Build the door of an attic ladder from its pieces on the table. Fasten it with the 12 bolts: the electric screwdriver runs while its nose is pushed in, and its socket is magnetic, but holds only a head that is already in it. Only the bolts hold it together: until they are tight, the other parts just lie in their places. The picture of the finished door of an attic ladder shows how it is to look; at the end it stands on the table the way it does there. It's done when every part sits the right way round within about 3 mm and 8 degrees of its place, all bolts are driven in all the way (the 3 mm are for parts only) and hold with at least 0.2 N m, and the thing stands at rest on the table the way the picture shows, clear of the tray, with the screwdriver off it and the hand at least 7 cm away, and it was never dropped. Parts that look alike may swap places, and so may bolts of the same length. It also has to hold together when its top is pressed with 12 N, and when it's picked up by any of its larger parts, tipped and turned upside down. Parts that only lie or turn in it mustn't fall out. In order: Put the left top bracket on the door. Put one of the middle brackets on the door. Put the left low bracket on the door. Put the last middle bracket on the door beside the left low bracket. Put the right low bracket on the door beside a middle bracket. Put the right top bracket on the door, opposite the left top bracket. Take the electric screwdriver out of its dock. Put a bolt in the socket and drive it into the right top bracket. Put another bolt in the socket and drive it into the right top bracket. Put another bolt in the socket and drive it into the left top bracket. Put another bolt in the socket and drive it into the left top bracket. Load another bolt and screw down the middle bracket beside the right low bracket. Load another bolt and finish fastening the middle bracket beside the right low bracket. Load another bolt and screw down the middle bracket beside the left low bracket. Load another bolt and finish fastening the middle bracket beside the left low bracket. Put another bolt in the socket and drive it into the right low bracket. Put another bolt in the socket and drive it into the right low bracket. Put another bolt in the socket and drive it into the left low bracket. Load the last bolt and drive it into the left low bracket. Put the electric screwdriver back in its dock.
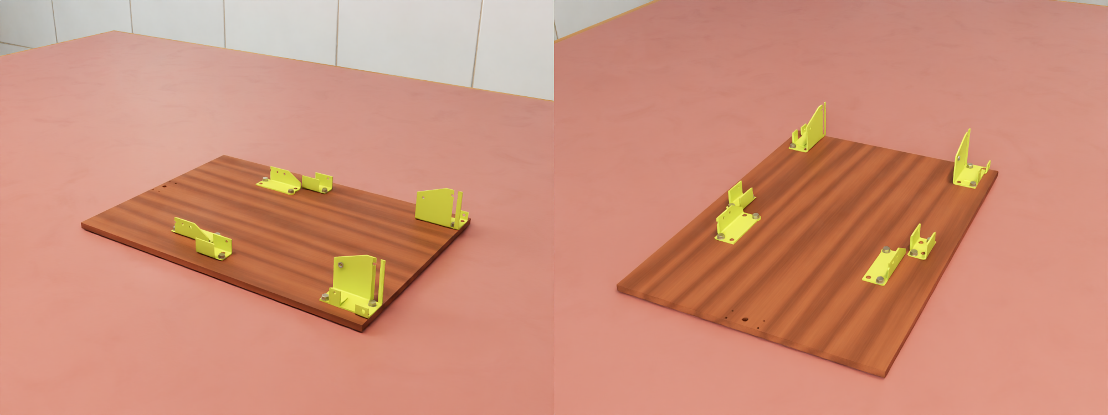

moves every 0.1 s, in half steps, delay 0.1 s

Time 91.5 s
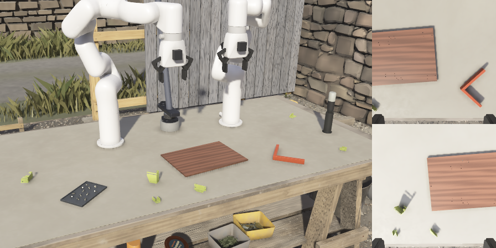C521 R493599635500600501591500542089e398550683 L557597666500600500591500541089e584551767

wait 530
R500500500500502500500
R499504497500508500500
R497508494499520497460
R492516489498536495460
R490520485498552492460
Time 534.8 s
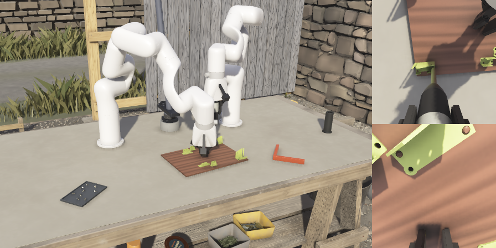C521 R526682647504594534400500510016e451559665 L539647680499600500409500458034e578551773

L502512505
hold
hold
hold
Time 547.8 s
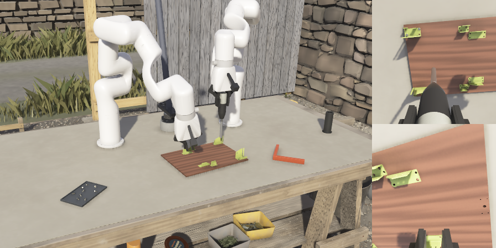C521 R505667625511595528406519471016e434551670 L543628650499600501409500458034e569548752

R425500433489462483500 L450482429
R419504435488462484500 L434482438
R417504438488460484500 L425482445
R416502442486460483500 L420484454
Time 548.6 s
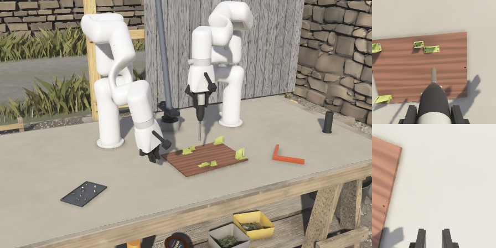C521 R470668601521596519444528422016e425550670 L518622630500600500409500459034e557553729

R405500457484462487500 L494496494
R407498462483462486500 L498498499
R404496463483460486500
R401498468483462489500
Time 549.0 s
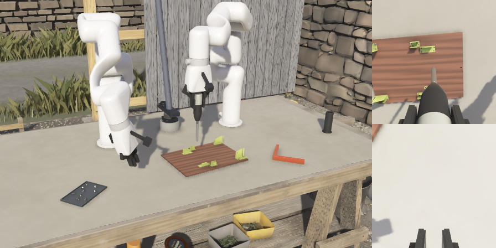C521 R450667592526595514470522407016e421549670 L517622630499600500409500459034e557553729

R403504474483462489500
R399510476483462489500
R399518476481462489500
R406526480482464490500
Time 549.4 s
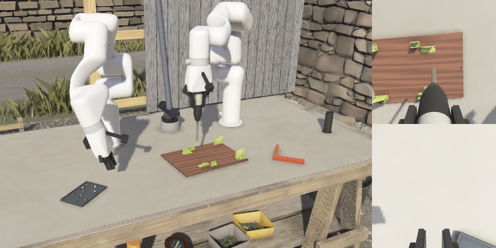C521 R430669587531595510498511401016e419550667 L517622630499600500409500459034e557553729

R413536484484468491500
R433540488487474495500
R455540491490484497500
R477534496495490497500
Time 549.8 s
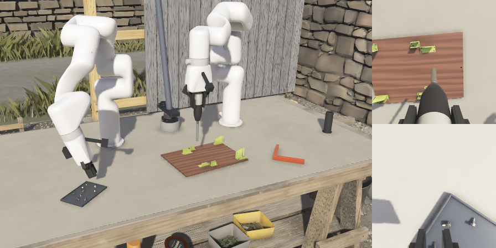C521 R415677584534594507517501401016e417552659 L517622630499600500409500459034e557553729

R491524500
R500512500
hold
hold
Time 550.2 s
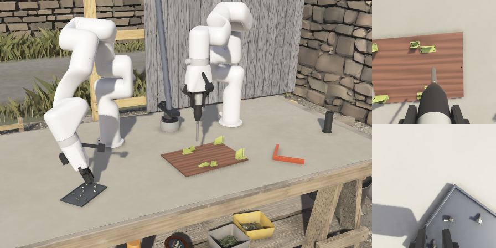C521 R414680584534594507519500402016e417553656 L517622630499600500409500459034e557553729

hold
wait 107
R500504500500500500493e508502498
R500510500
R500514500
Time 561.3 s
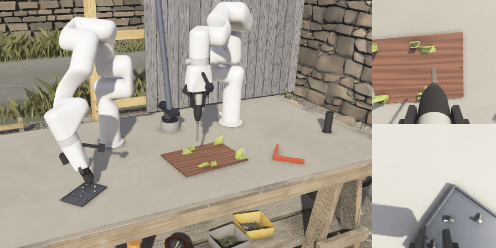C521 R414681584534594507519500402014e418554656 L517622630500600500409500459034e557553729

R501512498
R503508499
R503508499
R502508501
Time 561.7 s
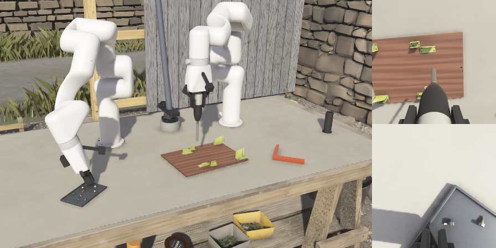C521 R414683584534594507519500402008e419555654 L517622630500600500409500459034e557553729

hold
R502502501
R502504501
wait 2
R502504501500500500495
hold
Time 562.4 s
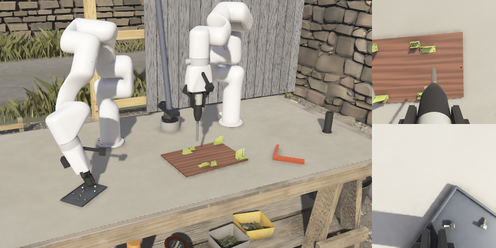C521 R415684584534594506519500402008e419555654 L517622630499600500409500459034e557553729

hold
R501504503500500500494
R501498503
hold
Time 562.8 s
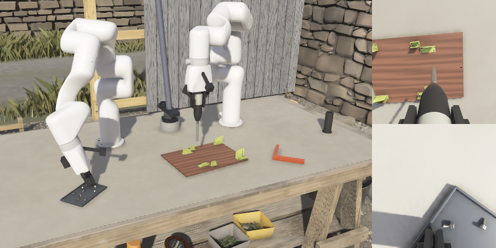C521 R415684584534594506519500402002e419555654 L517622630499600500409500459034e557553729

R500504500
hold
hold
hold
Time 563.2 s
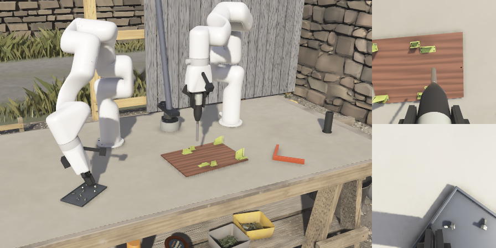C521 R415684584534594506519500402002e419555654 L517622630499600500409500459034e557553729

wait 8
R499502502
hold
R499500502
hold
R502496501
R502490501
R503480499
R507468499503506499500
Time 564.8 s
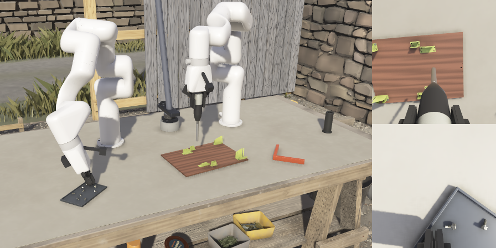C521 R415683585534594506518500402002e419554655 L517622630500600500409500459034e557553729

R519456499508514498500
R535448499515526497500
R553450499521538495500
R568458501528550495500
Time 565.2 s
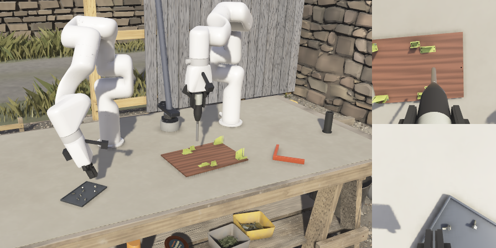C521 R420673584536593508505507400002e418551662 L517622630500600500409500458034e557553729

R576470503532556495500
R581478502535560494500
R579490505537560495500
R582498509539560496500
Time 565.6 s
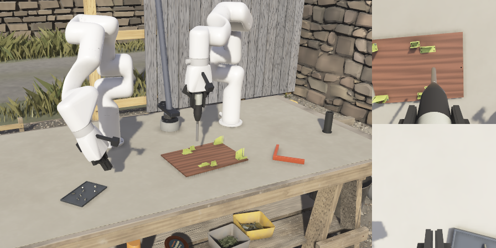C521 R436668585544589513466530411002e420551663 L517622630500600500409500459034e557553729

R581502510539558499500
R580502512541560500500
R579500514541558500500
R577500517544556499500
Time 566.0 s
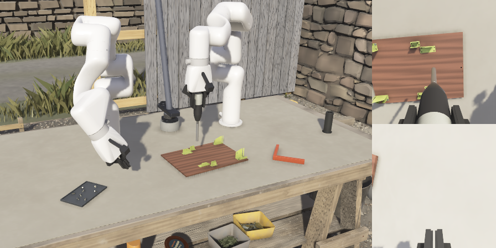C521 R453668587551584518434552445002e423552661 L517622630500600500409500459034e557553729

R578500520546556500500
R579500523546554503500
R577498526546554503500
R577498531548554504500
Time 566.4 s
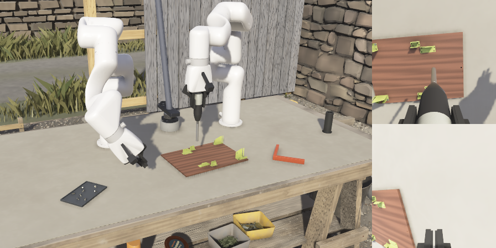C521 R469668592558578523421561494002e427553659 L517622630500600500409500459034e557553729

R576494533550552505500
R573488533550548505500
R573482533552548506500
R571480537553546507500
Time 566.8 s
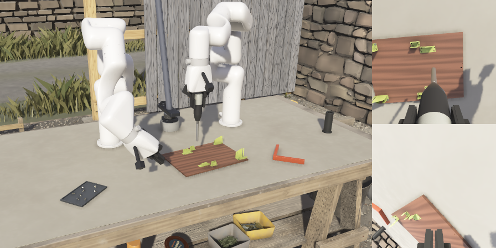C521 R485666598565571527426551543002e429553660 L517622630500600500409500459034e557553729

R569486540555546508500
R568498542555544508500
R570510543551540507500
R565520543546534507500
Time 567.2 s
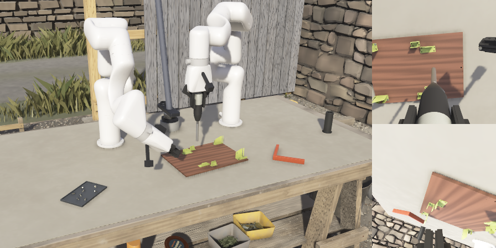C521 R500664607571563532444523579002e432553660 L517622630500600500409500459034e557553729

R557520541536528506500
R547514535523518504500
R538504530512508502500
R526498519
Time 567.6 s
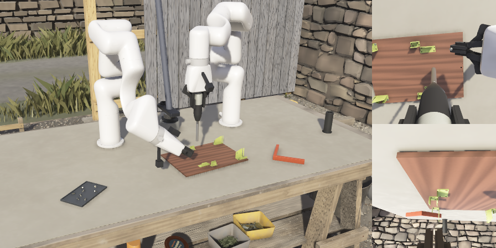C521 R511667615574558534458501591002e435555659 L517622630500600500409500459034e557553729

R517498514
R507498504498502499500
hold
hold
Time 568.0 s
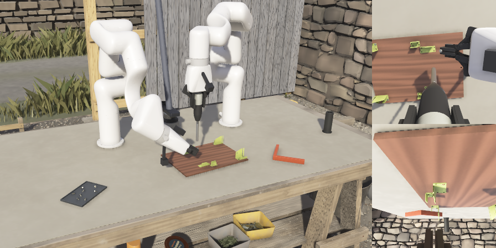C521 R514667617574558533459500591002e436554660 L517622630499600500409500458034e557553729

hold
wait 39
R500498504 L500498500500498500500
R498498512 L500498500500492500500
R498496524 L500498500500482500500
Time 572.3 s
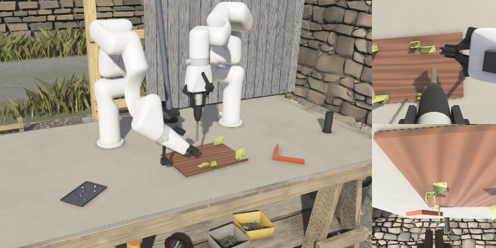C521 R514667617574558533459500591002e435554661 L517622630499600500409500458034e557553729

R500496537 L500498500500470500500
R500494541 L498498499500464500500
R499494536 L498498499500462500500
R497494526 L500498500500466500500
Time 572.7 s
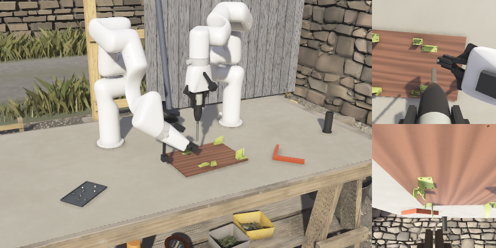C521 R514666625574558533459500591002e433552666 L517622629499600500421500439034e557553729

R500494516 L501498498498474499500
R500498509 L500498500500484500500
R499498502 L499498502500494500500
hold
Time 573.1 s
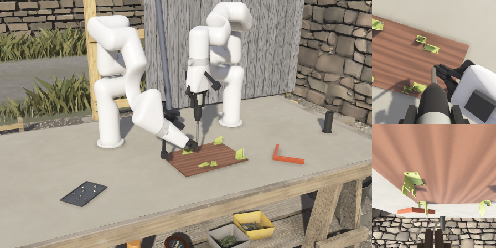C521 R514665628574558533459500591002e432551667 L517622629500600500432500427034e556553729

hold
hold
R500500500
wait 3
R500498500
R500496500
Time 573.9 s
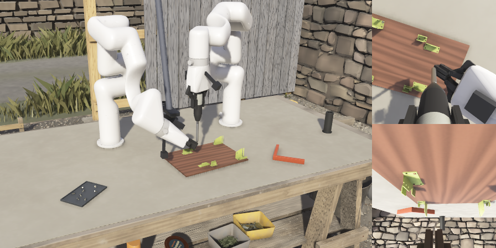C521 R513665628574558533459500591002e432551668 L517622630500600500432500427034e557553729

R500496500
R500496500
R500494500
R500494500
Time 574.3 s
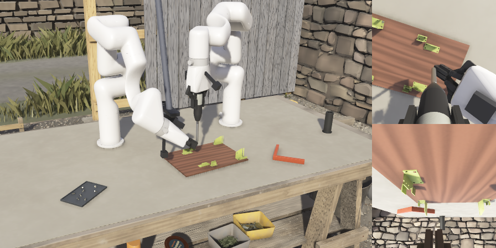C521 R513664628574558533459500591002e431551668 L517622630500600500432500427034e557553729

hold
R500500500
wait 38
R500500500500500500514
R500500500500500500510
